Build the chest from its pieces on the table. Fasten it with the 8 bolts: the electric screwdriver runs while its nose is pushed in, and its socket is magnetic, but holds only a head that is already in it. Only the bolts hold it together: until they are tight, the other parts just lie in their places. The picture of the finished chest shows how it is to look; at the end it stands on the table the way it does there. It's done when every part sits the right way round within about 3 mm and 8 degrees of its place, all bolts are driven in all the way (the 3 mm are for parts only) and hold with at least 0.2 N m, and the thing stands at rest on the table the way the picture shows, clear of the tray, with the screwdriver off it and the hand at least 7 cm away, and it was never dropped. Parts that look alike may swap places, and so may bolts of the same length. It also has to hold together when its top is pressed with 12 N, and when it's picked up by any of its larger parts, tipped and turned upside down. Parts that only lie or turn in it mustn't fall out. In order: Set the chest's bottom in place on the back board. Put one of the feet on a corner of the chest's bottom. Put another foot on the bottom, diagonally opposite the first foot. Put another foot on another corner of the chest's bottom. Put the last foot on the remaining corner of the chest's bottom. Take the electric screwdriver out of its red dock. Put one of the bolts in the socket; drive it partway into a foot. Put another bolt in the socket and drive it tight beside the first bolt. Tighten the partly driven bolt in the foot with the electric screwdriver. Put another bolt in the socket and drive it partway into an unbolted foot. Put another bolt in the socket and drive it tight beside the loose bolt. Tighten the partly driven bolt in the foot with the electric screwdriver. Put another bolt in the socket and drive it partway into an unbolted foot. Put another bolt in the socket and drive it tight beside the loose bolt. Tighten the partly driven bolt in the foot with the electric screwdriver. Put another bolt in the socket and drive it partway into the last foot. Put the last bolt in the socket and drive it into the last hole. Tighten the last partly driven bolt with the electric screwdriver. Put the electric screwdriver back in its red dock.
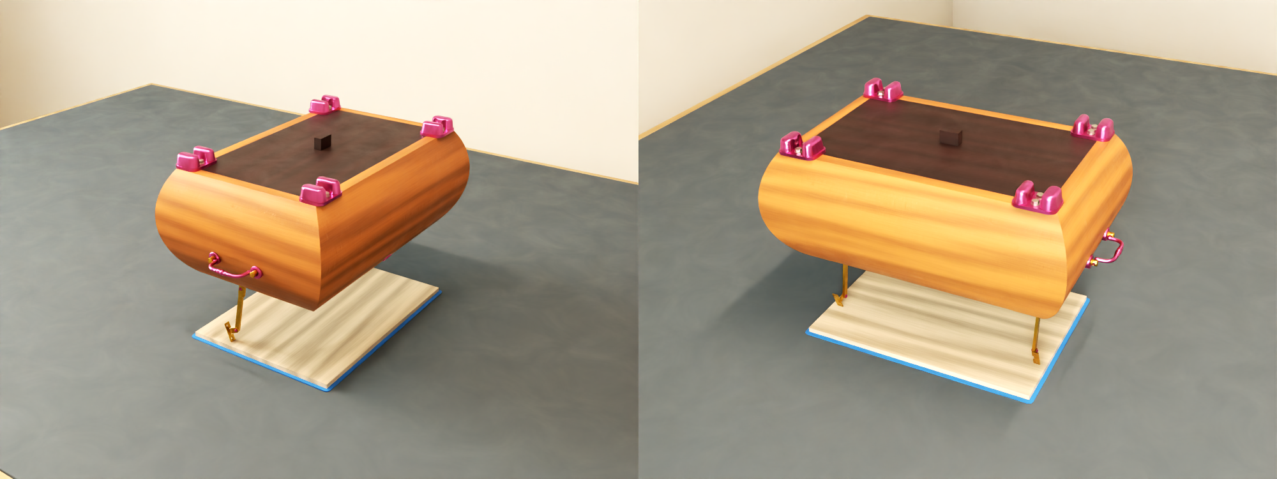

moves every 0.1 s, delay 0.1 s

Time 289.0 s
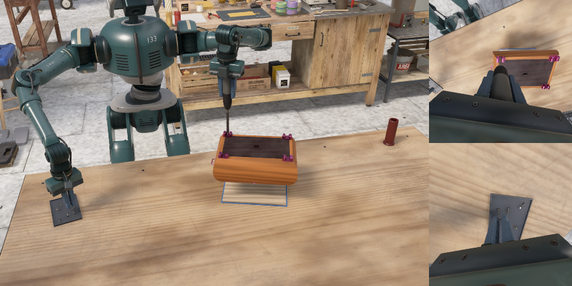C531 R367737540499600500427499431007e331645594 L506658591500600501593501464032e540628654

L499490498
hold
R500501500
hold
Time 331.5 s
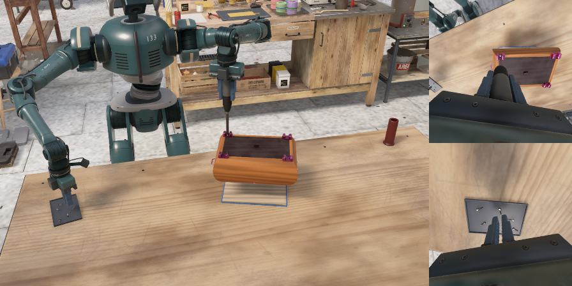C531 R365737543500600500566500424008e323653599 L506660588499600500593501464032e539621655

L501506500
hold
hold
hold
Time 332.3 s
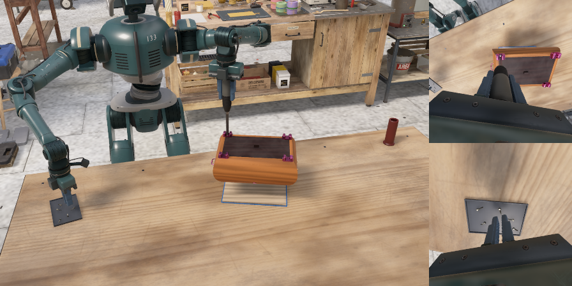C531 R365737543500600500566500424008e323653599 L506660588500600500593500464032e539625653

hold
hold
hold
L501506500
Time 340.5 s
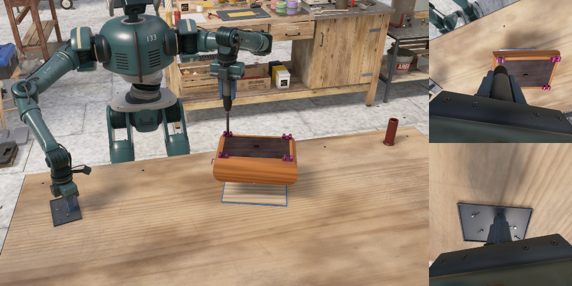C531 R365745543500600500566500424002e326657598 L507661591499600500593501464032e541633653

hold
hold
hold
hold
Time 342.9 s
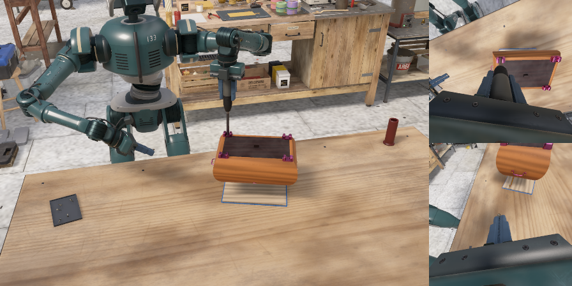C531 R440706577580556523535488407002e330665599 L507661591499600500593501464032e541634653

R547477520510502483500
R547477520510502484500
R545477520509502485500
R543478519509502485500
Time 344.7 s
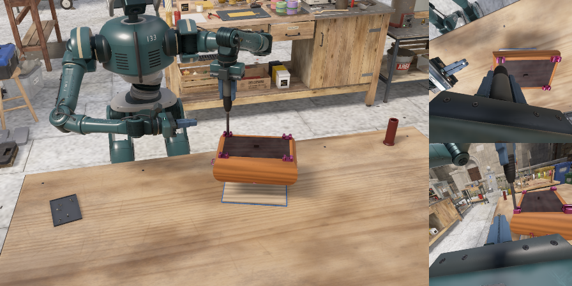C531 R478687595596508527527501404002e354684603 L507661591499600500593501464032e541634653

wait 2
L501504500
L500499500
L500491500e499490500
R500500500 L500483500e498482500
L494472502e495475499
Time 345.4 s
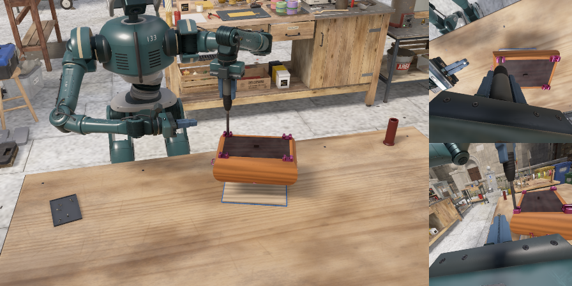C531 R478687594596508527527501404002e354684603 L507660591499600501593501464032e540632653

L482465504e491469497
L469467504e488464495
L458474505e485463493
L453484506
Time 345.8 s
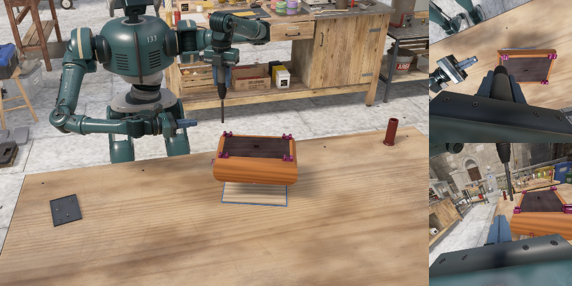C531 R478687594596508527527501404002e354684603 L500647592500600501593501464032e537620651

L453489505e482482486
L461493503
L475497502
L487500501
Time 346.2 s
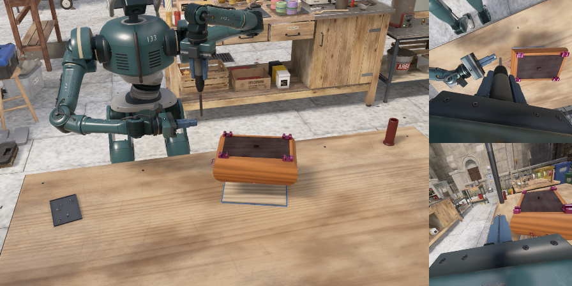C531 R478687595596508527527501404002e354685603 L481642594500600501593500464032e530611646

L493501501
L496500501
L497499501
hold
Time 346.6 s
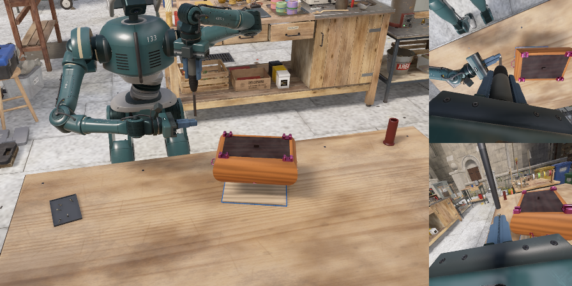C531 R478687595596508527527501404002e354685603 L477643594499600501593501464032e529610644

hold
hold
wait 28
L500502501
L501506502
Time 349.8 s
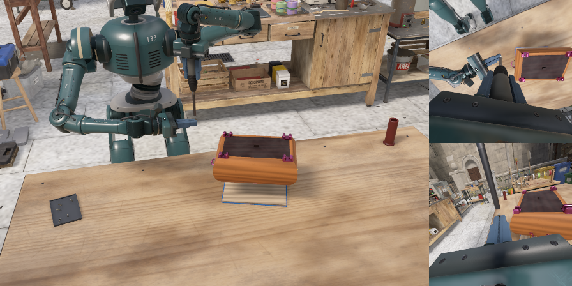C531 R478687595596508527527501404002e354685603 L477643594499600501593501464032e528610644

L502508503
L501507502
L500506500
L500505499
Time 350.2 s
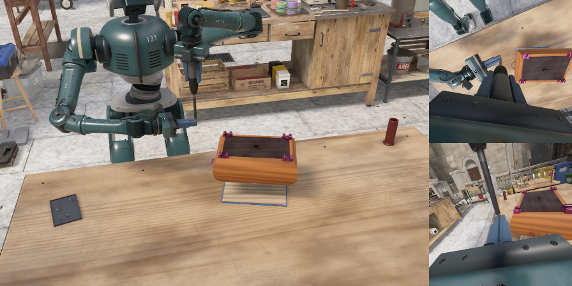C531 R478687595596508527527501404002e354685603 L477646595499600501593501464032e530612645

L500506499
R500497500500500500500 L500508500
L500507500
L500506500
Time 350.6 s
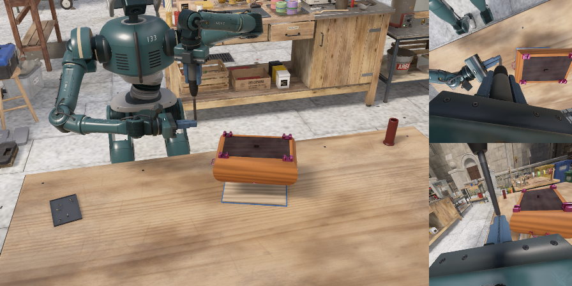C531 R478688594596510527527501404002e353684602 L477648595499600501593501464032e530613645

hold
hold
L500502501
L500498501
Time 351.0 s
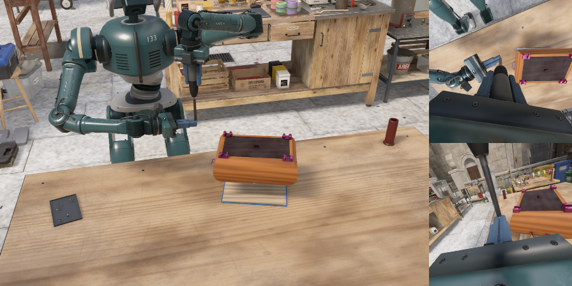C531 R478687594596509527527501404002e353684602 L477648595500600501593501464032e530613645

L500496501
hold
L500500500
hold
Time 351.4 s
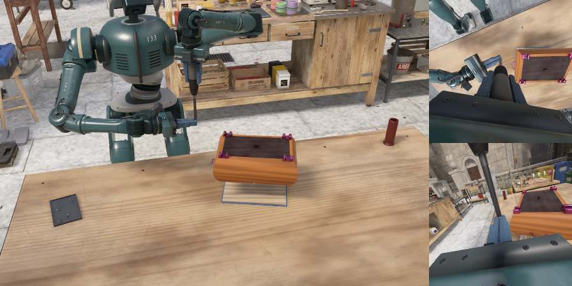C531 R478686595596509527527501404002e353684602 L477647595500600501593501464032e530612645

hold
hold
hold
hold
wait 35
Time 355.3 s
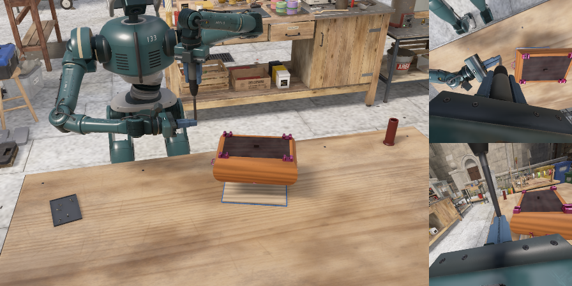C531 R478687595596509527527501404002e353684602 L477647595499600501593501464032e530613645

hold
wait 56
R500500500500500500515
R500500500500500500506 L500499501
hold
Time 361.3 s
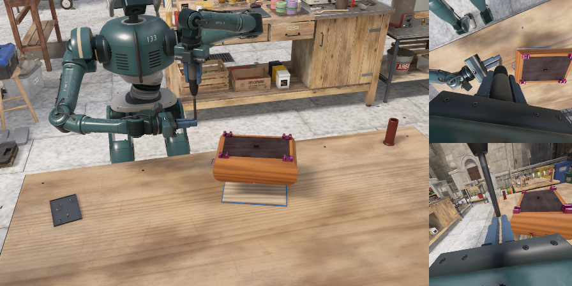C531 R478687594596509527527501404011e353684602 L477647595499600501593501464032e530613645

R499500501500500500497 L500498500
R497500499
R491500498
R483501495500500501500 L500498500
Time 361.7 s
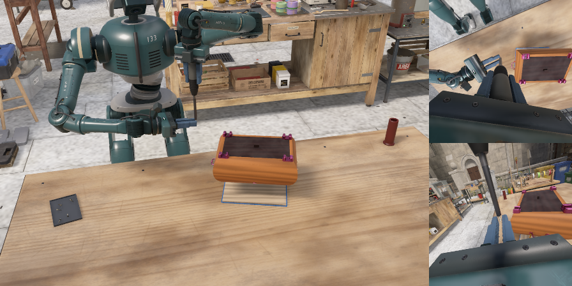C531 R477686594596509527527501404009e353684602 L477647595499600501593501464032e530613645

R472507491501501505500 L503493500e500495503
R464513488503501510500 L510490499
R458518486503501515500e465473493 L524492496
R455521485504501518500 L537496494
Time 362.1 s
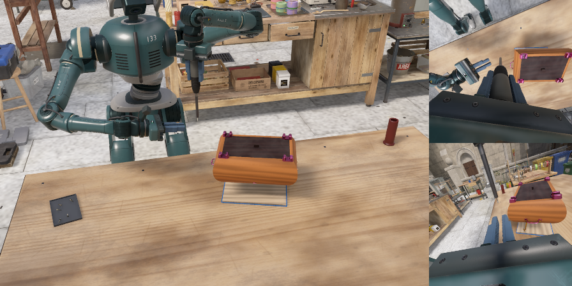C531 R465690590595518526526506404009e343681602 L480644595499600501593501464032e530611646

R454523484504502519500 L546499494e514506516
R454524483504503519500 L548499494e512500519
R453522483503503519500 L549499493
R453521484503504519500 L549500492
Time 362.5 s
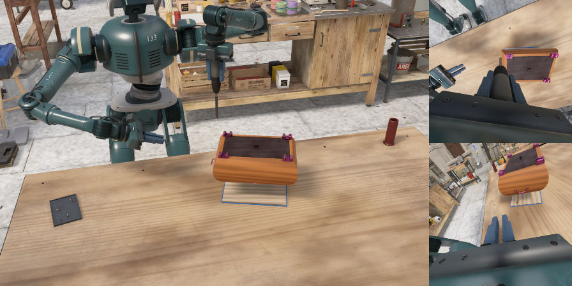C531 R445700583588541524519518403009e330668600 L499644592499600501593501464032e535613652

R454519484503504519500 L550501491e507505509
R454520483503505519500 L550501491
R454521482503506519500 L550499493
R453522482502506518500 L551498494
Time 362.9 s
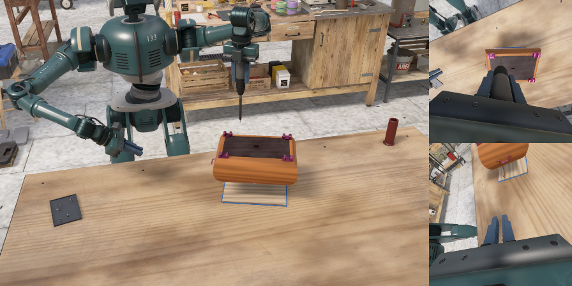C531 R425708576575563521506525403009e321659601 L521645589499600501593501464032e538615657

R452521483502506518500 L550499493
R451521484501506519500 L549500493e498499497
R450520483501507519500 L549501493
R450520482500507518500 L548503493
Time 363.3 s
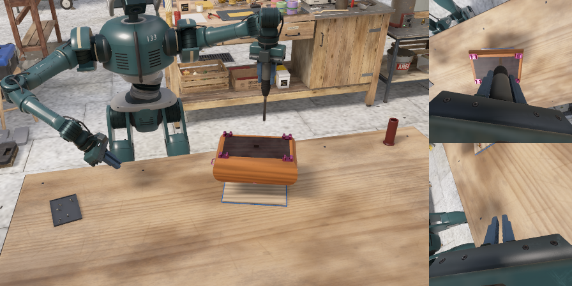C531 R405717569557580516490527404009e316653603 L542645586499600502593502464032e539617657

R451520483500508518500e494489502 L544510492
R452520484500508518500 L537514493e494503487
R452519483499508518500 L522515495
R451519483498508517500 L508512497
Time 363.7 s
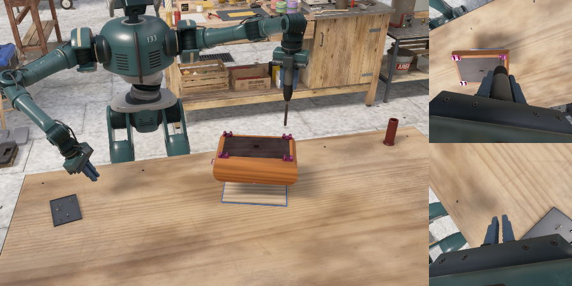C531 R384725561536593511472522407009e313649605 L559649584499600502593502464032e537618652

R450520483498509517500 L501509499
R451519483497509517500 L499504499
R455517484497508516500
R460515487497507514500 L499500500
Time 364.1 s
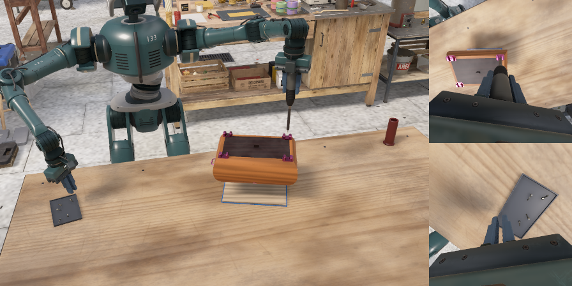C531 R363733554513599504456510411009e312648605 L560653583499600501593501464032e537620652

R472510491497506510500
R482506495498504507500
R490502497
R495501499500501502500
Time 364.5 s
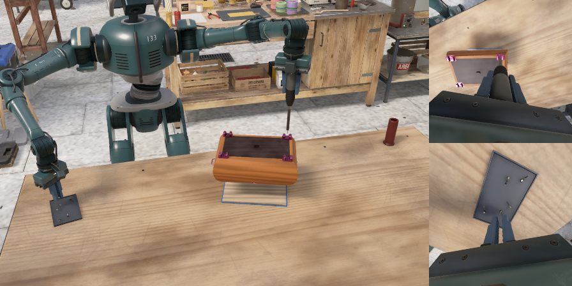C531 R352737550500600500449501414009e313648605 L560653583499600501593501464032e537620652

R497501500
hold
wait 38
L500500500
L500502501
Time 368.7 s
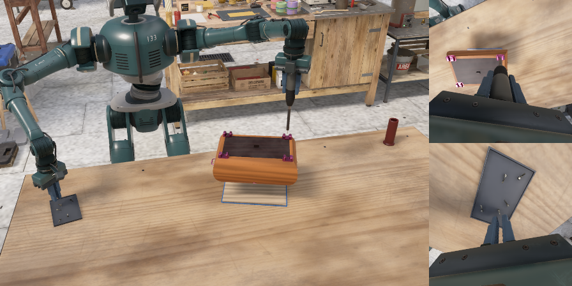C531 R351737550499600501448500414009e313648605 L560653583499600501593501464032e537620652

L500504502
L500505502
L499504501
L499504501
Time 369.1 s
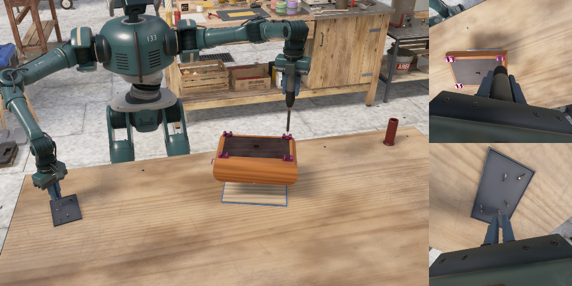C531 R351737550499600500448500414009e313648605 L560655584499600501593501464032e538621653

L500503500
L500502500
hold
L499500500
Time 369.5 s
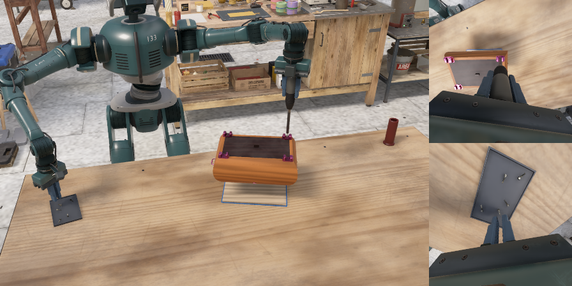C531 R351737550499600500448500414009e313648605 L560657584499600501593501464032e539621653

L500500500
hold
L501501501
L500501501
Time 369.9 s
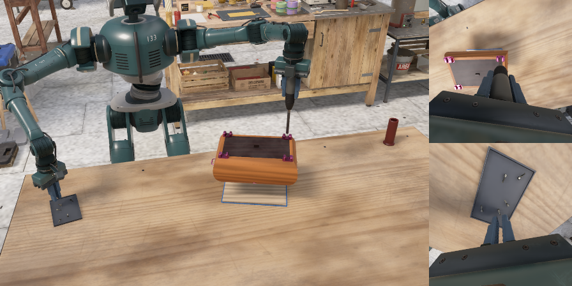C531 R351737550499600500448500414009e313648605 L560657584499600501593501464032e539622653

L500502501
L500501500
L500500500
L500500500
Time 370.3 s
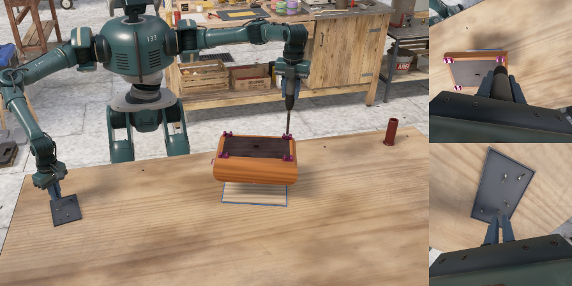C531 R351737550499600501448500414009e313648605 L560658584499600501593501464032e539622654

L500501500
hold
hold
L499499500
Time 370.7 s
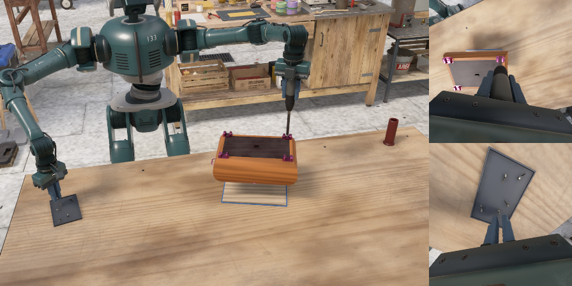C531 R351737550499600501448500414009e313648605 L560658584499600501593501464032e539622654

hold
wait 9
L500500501
hold
hold
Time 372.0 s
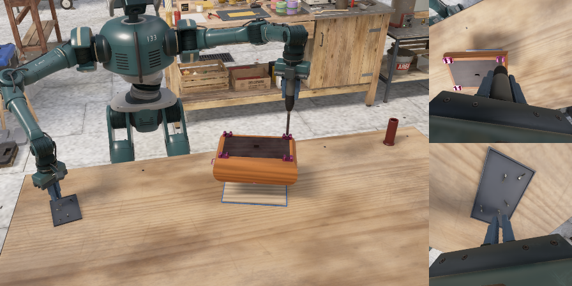C531 R351737550499600501448500414009e313648605 L560659584499600501593501464032e539622654

hold
L500500501
hold
L499500501
hold
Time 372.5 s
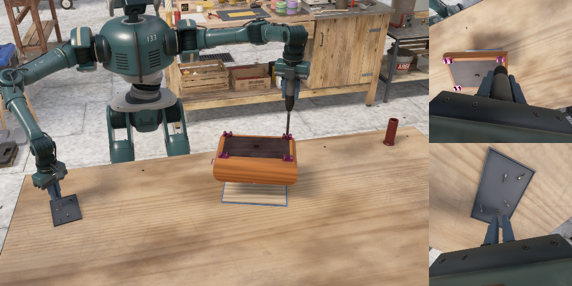C531 R351737550499600500448500414009e313648605 L560659584499600501593501464032e540623654

L499501500
L499500500
hold
L499500499
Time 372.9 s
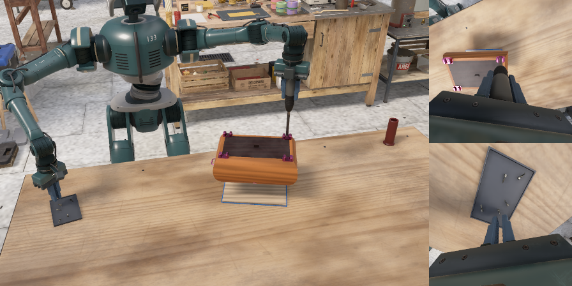C531 R351737550499600500448500414009e313648605 L560659584500600501593501464032e540623654

L500500499
L501500499
hold
hold
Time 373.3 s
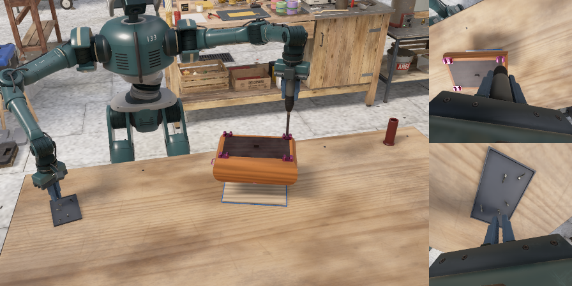C531 R351737550499600500448500414009e313648605 L560659584499600502593501464032e539623654

L501500500
hold
L500500501
hold
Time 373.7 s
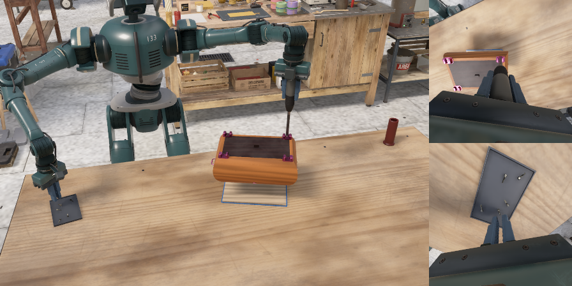C531 R351737550499600500448500414009e313648605 L560659584499600501593501464032e539623654

L500500500
hold
hold
hold
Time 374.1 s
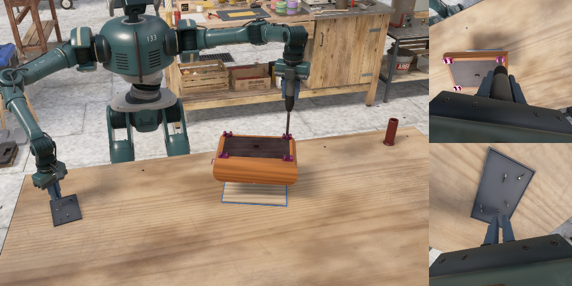C531 R351737550499600500448500414009e313648605 L560659584499600501593501464032e539623654

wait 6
L500502500
L500504500
L501505500
L501505500
L501505501
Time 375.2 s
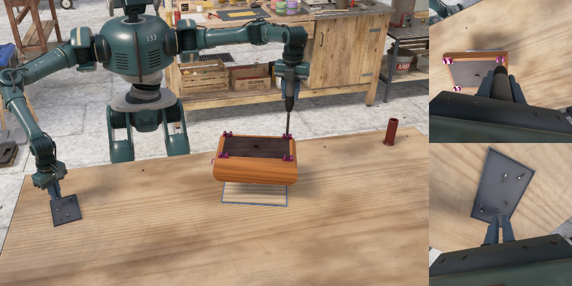C531 R351737550499600500448500414009e313648605 L560659584499600501593501464032e539623654

L501506501
hold
L501506500
hold
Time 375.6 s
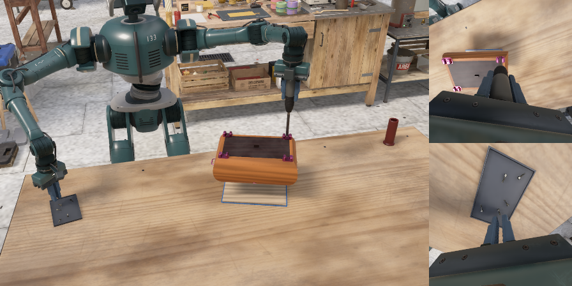C531 R351737550500600500448500414009e313648605 L560660584499600501593501464032e540623655

L501506499
hold
L502506500
hold
